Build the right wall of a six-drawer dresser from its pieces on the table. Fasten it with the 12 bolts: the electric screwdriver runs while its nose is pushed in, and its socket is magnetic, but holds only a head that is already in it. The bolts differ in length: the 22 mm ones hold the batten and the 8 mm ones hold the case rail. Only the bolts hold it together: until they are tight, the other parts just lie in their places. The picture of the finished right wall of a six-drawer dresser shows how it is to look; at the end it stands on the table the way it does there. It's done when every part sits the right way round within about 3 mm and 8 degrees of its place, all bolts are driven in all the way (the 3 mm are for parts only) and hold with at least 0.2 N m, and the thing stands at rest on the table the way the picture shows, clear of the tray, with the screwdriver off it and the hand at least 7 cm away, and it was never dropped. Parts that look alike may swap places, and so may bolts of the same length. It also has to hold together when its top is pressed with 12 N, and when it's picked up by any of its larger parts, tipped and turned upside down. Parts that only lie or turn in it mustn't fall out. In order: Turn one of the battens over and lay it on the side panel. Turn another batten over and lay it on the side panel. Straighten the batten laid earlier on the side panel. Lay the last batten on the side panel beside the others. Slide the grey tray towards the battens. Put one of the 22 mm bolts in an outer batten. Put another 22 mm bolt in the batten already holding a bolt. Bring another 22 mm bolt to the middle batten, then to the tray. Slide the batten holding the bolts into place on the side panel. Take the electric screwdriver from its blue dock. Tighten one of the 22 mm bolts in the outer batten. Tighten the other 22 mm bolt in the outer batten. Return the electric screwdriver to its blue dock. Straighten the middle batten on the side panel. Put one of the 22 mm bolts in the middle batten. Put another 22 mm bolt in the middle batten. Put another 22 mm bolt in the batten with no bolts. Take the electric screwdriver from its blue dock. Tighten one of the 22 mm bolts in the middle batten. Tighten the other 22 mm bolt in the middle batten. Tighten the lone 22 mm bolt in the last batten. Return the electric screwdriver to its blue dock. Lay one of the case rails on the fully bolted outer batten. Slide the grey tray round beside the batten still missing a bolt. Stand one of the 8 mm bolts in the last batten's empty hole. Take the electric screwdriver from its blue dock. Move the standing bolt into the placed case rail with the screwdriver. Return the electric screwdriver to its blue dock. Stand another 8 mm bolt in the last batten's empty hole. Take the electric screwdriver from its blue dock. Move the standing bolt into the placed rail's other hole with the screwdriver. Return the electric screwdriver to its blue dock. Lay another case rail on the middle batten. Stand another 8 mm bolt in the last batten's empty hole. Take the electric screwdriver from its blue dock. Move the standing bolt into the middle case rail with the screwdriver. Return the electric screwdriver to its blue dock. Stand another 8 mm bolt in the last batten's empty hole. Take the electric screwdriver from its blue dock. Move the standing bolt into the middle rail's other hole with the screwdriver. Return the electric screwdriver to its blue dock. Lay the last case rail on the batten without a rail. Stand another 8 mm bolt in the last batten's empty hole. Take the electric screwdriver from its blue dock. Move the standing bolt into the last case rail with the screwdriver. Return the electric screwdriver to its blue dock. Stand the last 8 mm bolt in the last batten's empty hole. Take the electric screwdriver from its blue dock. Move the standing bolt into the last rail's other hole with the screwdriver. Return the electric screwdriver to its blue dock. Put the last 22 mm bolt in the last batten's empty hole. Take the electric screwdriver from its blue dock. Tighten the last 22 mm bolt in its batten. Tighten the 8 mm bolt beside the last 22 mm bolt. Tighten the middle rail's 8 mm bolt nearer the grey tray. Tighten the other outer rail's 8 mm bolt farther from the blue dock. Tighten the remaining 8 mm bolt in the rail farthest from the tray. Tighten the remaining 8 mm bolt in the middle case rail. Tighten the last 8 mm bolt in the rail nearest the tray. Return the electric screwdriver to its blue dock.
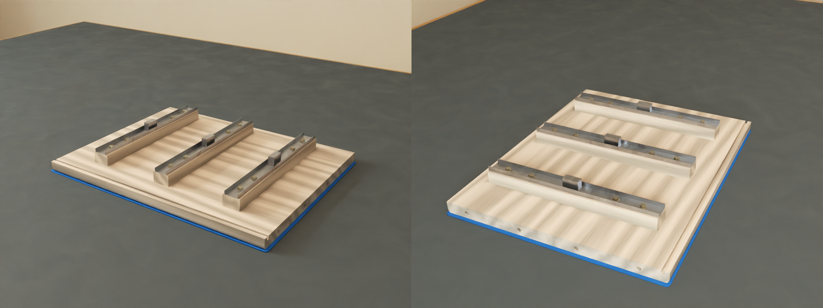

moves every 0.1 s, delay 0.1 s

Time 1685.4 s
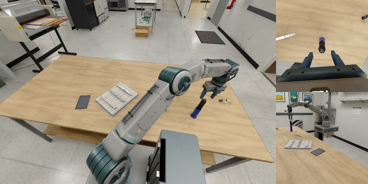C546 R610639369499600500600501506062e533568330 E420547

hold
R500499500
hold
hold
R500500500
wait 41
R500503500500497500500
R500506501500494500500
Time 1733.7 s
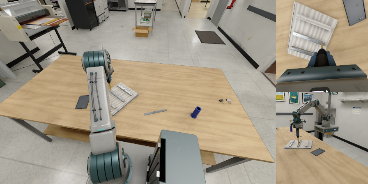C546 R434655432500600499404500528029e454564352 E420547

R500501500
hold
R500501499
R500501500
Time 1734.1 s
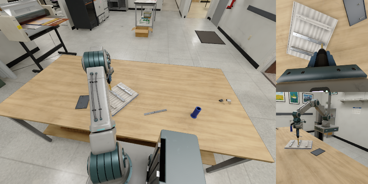C546 R434656432500600499404500528029e454564352 E420547

R501501500
R501501500
R501501499
R500501499
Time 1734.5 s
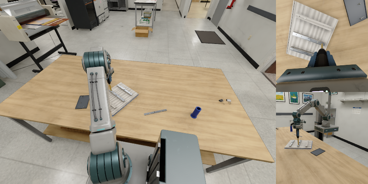C546 R435657432500600499404500528029e454564353 E420547

R500499500
hold
R500499500
hold
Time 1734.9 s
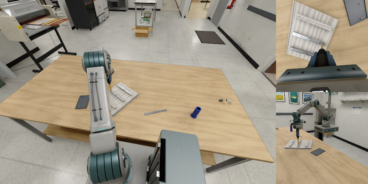C546 R435657432500600499404500528029e454564353 E420547

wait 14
R500499501
hold
R500499500
R499500498
hold
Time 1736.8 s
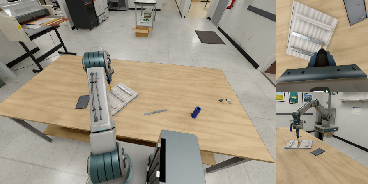C546 R435657432500600499404500528029e454565353 E420547

hold
hold
R501500499
R502499499
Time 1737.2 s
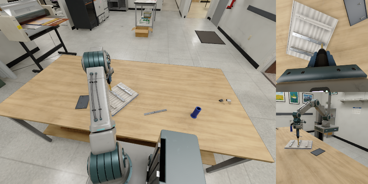C546 R434657431500600499404500528029e454564352 E420547

R502499500
R501500500
R499500501
R499499501
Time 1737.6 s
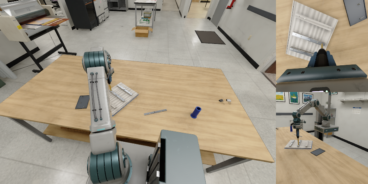C546 R435657432499600499404500528029e455564353 E420547

R499499500
R500499499
hold
R501499498
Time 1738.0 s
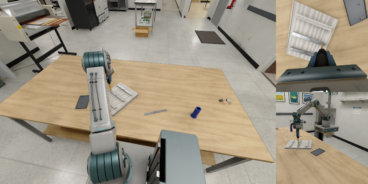C546 R434657432500600499404500528029e454564353 E420547

hold
hold
R500500500
hold
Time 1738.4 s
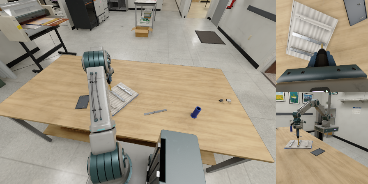C546 R434657431500600499404500528029e454564352 E420547

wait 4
R500499500
hold
hold
Re480501496
hold
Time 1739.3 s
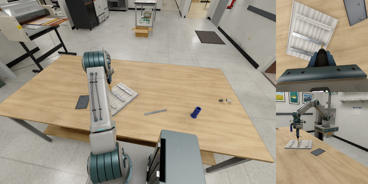C546 R434657432500600499404500528029e452564352 E420547

hold
hold
hold
hold
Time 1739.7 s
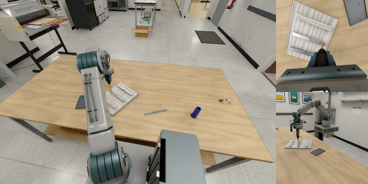C546 R434657432500600499404500528029e449565351 E420547

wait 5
R500501500
R501503500
R500505500
R500507500
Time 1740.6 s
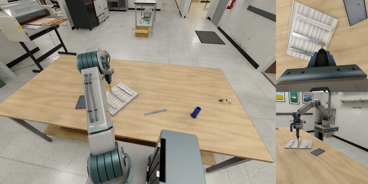C546 R434657432500600499404500528029e449565352 E420547

hold
hold
hold
hold
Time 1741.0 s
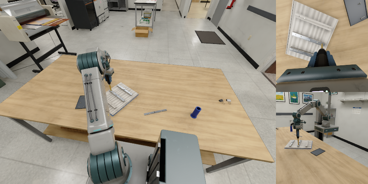C546 R434658432500600499404500528029e449565352 E420547

hold
hold
hold
hold
